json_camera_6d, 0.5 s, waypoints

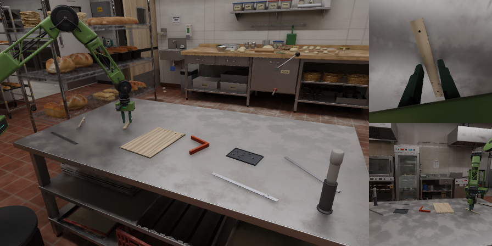R -371 -1 1595, 3 93 38, -100 1 5, 30. Base. Camera 601, -3 -93 -38
{"arm": {"position": [-0.371, -0.001, 1.595], "rotation": [-0.047, 0.377, -0.925, -0.998, 0.008, 0.055], "gripper": 0.030}, "base": [0.000, 0.000, 0.000]}

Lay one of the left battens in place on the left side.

{"arm": {"position": [-0.369, 0.007, 1.594], "rotation": [-0.047, 0.376, -0.925, -0.999, 0.008, 0.054], "gripper": 0.030}, "base": [0.000, 0.000, 0.000]}
